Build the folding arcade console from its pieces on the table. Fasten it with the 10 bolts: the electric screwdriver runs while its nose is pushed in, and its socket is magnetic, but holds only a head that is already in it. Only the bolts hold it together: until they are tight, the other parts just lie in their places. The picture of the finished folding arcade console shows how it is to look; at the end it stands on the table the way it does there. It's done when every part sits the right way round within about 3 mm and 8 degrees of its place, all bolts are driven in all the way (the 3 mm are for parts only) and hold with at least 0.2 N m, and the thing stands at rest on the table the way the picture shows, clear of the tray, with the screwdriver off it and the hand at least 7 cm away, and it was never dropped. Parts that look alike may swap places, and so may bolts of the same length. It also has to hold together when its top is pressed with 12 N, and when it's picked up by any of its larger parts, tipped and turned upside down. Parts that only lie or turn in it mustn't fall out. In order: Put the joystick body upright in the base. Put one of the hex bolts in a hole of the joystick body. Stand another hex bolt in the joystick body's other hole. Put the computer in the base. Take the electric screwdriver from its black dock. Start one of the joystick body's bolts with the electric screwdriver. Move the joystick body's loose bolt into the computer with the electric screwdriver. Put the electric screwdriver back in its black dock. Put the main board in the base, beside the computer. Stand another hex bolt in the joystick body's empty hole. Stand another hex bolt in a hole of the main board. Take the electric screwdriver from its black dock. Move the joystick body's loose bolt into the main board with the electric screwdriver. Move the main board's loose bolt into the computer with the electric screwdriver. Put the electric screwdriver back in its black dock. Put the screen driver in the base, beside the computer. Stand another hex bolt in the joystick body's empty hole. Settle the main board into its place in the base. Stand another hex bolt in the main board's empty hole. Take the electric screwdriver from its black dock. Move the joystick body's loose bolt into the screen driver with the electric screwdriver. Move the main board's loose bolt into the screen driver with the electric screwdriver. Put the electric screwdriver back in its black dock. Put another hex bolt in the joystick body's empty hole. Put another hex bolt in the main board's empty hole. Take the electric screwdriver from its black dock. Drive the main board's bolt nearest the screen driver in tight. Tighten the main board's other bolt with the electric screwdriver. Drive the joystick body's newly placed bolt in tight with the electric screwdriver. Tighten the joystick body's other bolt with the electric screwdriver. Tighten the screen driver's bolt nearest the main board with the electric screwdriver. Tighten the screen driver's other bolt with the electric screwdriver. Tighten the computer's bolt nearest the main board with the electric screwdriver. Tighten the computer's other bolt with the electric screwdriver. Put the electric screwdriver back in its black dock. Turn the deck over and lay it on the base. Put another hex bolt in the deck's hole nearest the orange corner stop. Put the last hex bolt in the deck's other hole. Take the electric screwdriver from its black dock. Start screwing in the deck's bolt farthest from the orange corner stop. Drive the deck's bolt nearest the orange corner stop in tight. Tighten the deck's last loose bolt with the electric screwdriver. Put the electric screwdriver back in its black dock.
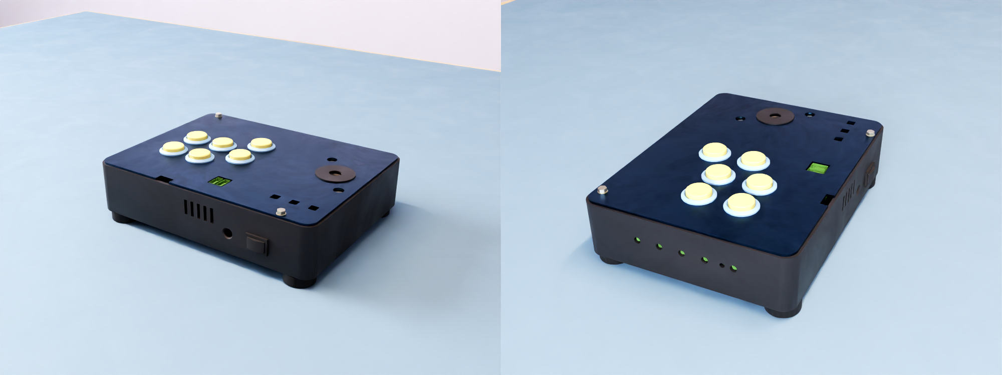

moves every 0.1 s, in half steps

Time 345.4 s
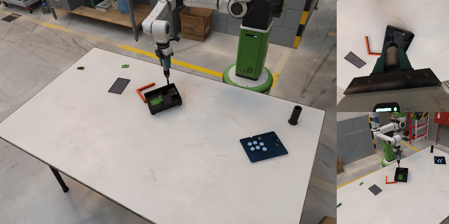C546 R479723550500600500569500428033e500660629

R512504505
R512504505
R509504504
R509504504
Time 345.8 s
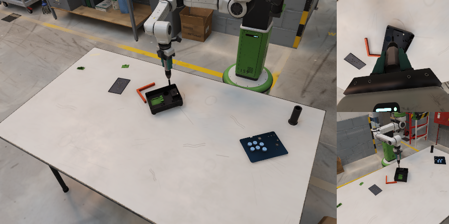C546 R481724550500600500569500428033e501661630

R507506505e503512505
R506504504
R505502502
R504500503
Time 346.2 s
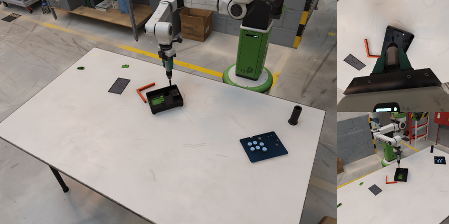C546 R482726551500600500569500428033e501663631

R504504503
R503502501
hold
R503498501
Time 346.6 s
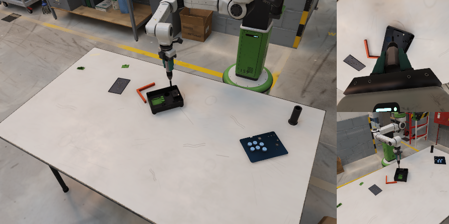C546 R482727551500600500569500428033e501664632

hold
hold
R500496500
hold
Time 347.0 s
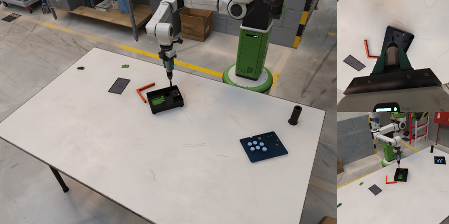C546 R482727551500600500569500428033e501664632

hold
hold
hold
hold
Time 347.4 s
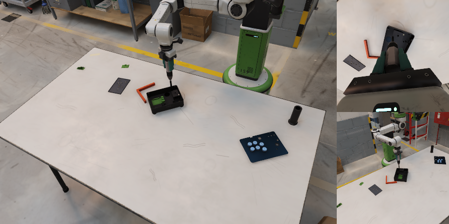C546 R482727551500600500569500428033e501664631

hold
hold
hold
hold
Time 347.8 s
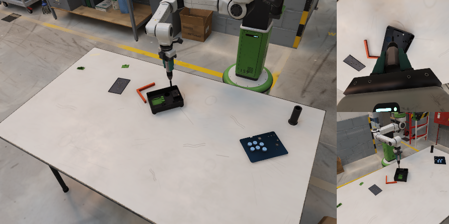C546 R482727551500600500569500428033e501664631

hold
hold
hold
hold
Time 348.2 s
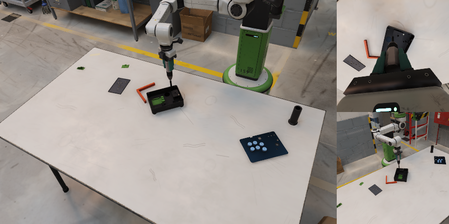C546 R482727551500600500569500428033e501664631

hold
hold
hold
hold
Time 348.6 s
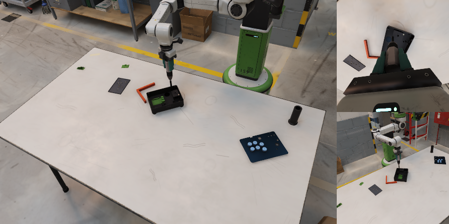C546 R482727551500600500569500428033e501664631

hold
hold
hold
hold
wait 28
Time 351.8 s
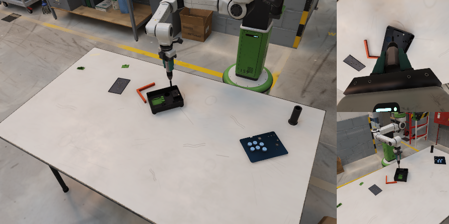C546 R482727551500600500569500428033e501664631

R504496503498500501500
R504496504
R504496504498500501500
R504496503498500501500
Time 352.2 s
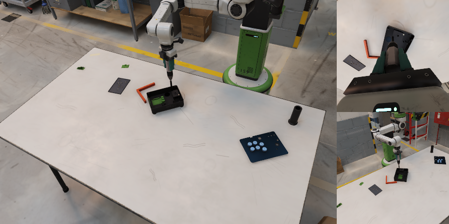C546 R483727552499600498569500428033e502664633

R504498503
R501498502
R501498502
R501498502
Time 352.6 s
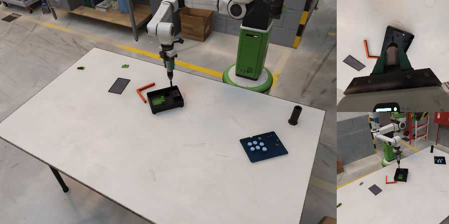C546 R483728552499600498569500428033e503665634

hold
hold
R500496500
hold
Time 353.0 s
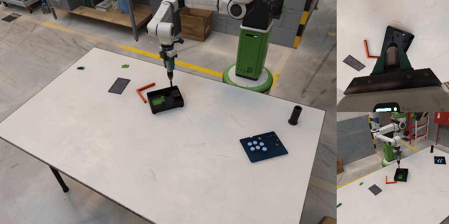C546 R483728552499600498569500428033e503665634

hold
hold
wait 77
R500500500
hold
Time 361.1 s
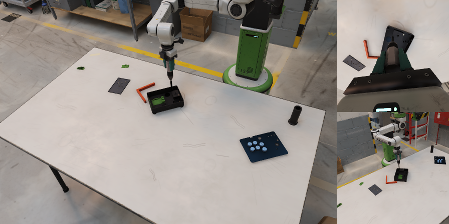C546 R483728552499600498569500428033e502665634

R500502500
hold
R501504502
hold
R500504500
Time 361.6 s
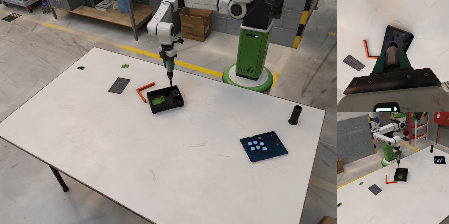C546 R483728552499600498569499428033e503665634

R500504500
hold
R501504502
hold
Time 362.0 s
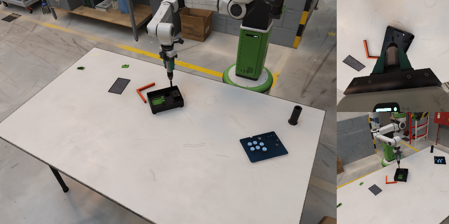C546 R483728552499600498569499428033e502665634

hold
hold
hold
R500502500
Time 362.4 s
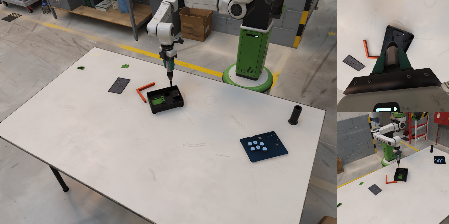C546 R483728552499600498569499428033e503665634

R500498500
hold
hold
hold
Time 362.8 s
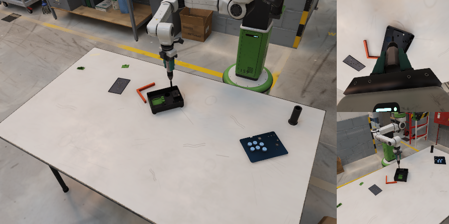C546 R483728552499600498569499428033e502665633

R500500500
hold
hold
hold
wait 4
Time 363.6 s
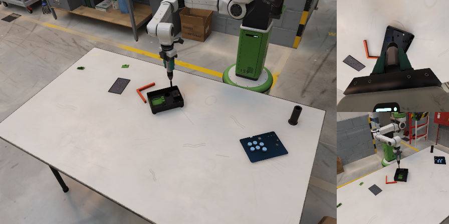C546 R483728552499600498569499428033e502665633

hold
hold
hold
hold
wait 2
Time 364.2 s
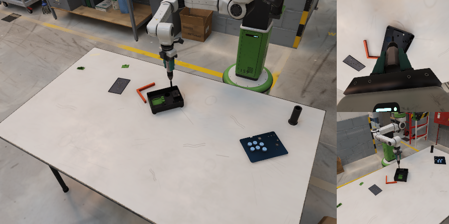C546 R483728552499600498569499428033e502665633

hold
hold
hold
hold
hold
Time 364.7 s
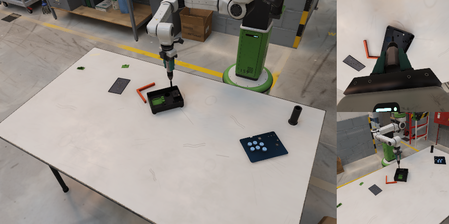C546 R483728552499600498569499428033e502665633

hold
hold
hold
hold
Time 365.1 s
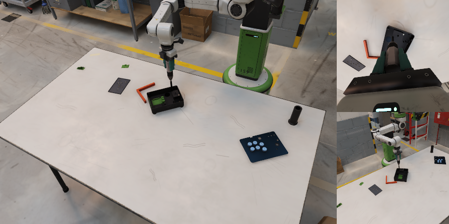C546 R483728552499600498569499428033e502665633

hold
hold
hold
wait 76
R504502503498500501500
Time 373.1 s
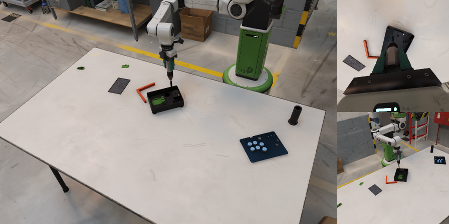C546 R483728552499600498569499428033e502665633

R507502510495500503500
R512502519489500505500
R514502529484500508500
R518504536479500511500
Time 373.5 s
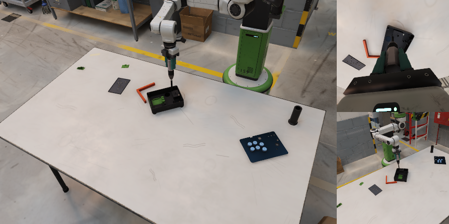C546 R485728556494599490569497428033e508667642

R523506540475500513500
R523510542474500515500
R523512540474500515500
R520512535477500512500
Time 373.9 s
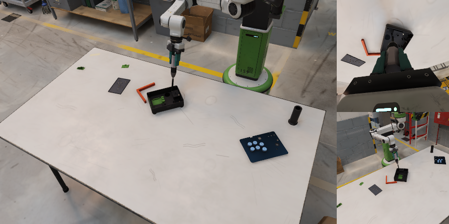C546 R490730564483594470570490429033e528676660

R515512526482500509500
R510506515489500505500
R504502507
R502498504
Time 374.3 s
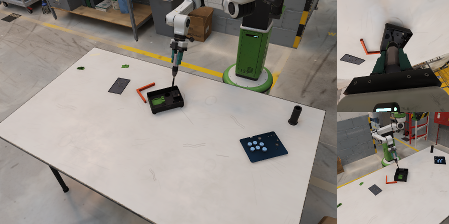C546 R492732568478589461570487430033e540681666

R504494503
R504490503e503500501
R504486503
R503482501500500500500
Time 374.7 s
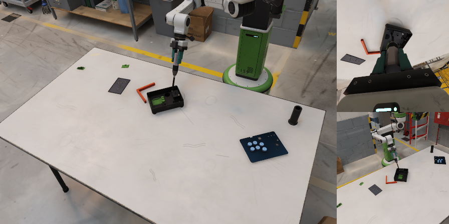C546 R493730569478590462570487430033e540681666

R502474495502502499500
R499468480506504495500
R501470466512508489500
R500470451518512486500
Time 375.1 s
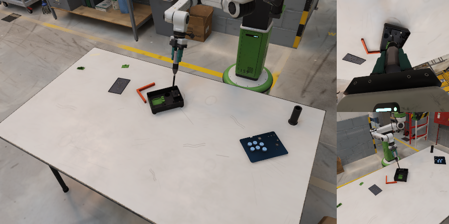C546 R493725565481593467568488427033e531675662

R502468434524516481500
R503468427526518480500
R501470428527516482500
R501476439522514486500
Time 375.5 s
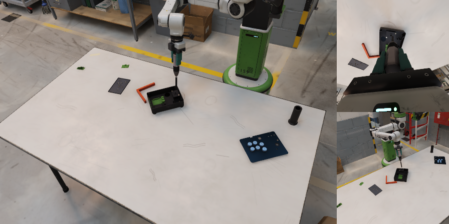C546 R493719550492599487557494418033e506662640

R501482453516512492500
R500492469511508495500
R499500480507504496500
R499504489505502497500
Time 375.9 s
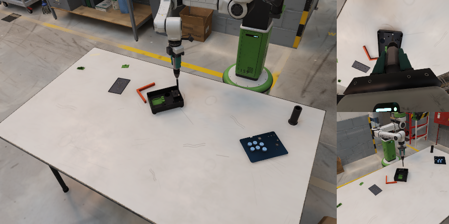C546 R493717543497600498551499414033e499658627

hold
hold
hold
hold
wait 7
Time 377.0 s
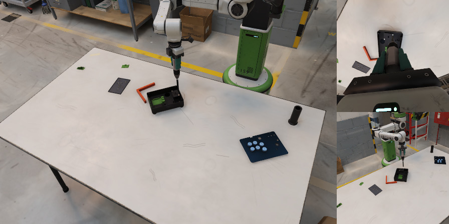C546 R493718542498600499551500414033e498658625

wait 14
R500498500500502500500
R500508500
R502520499500504500500
R502528499500506500500
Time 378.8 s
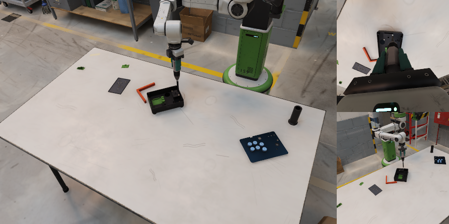C546 R493721542497600499549500413033e498659625

R504530500500506500500
R503524501
R501514502
R500504500
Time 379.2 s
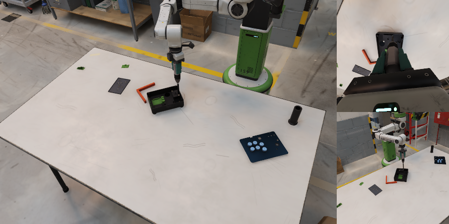C546 R494726542498600499547500412033e498662625

R500502500
hold
R500500500
R503500501
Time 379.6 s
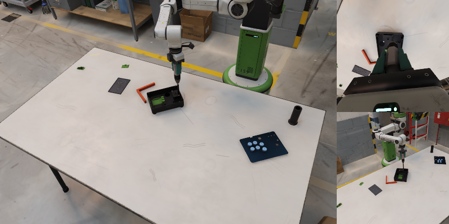C546 R494727542497600499547500412033e498663625

R503500501
R500500500
hold
hold
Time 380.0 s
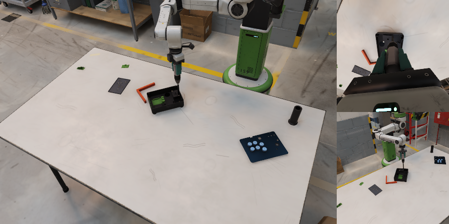C546 R494727542498600499547500412033e498663625

R501498502500498500500
R501498502500482500500
R500498500500472500500e501508502
R499498498500494500500
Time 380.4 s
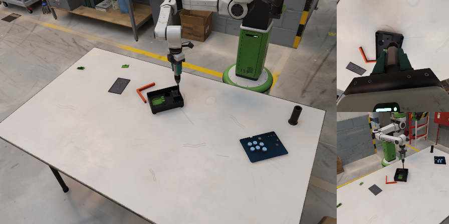C546 R494727542498600499557500418033e498664625

R500498500500526500500
R502498499498544501500
R502498499498542501500
R500498500500508500500
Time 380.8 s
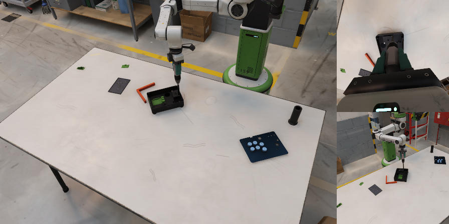C546 R494727542497600499534500406033e498664625

R500498500500470500500
R500498500500452500500
R500498500500456500500
R500498500500492500500
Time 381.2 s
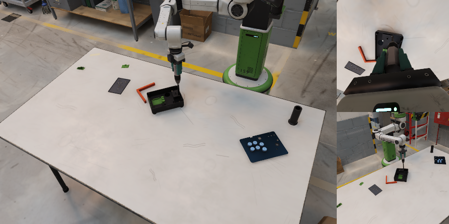C546 R494727542498600498559500419033e498664625

R500498500500530500500
R500498500500548500500
R500498500500544500500
R500498500500504500500
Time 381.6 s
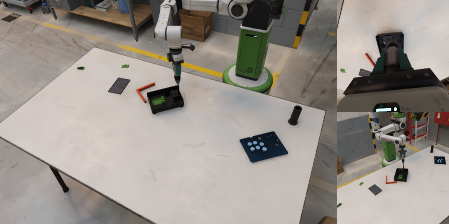C546 R494727542498600499534500406033e498664625

R500498500500462500500
R501498502500444500500e502504504
R501498502500444500500
R501498502500464500500
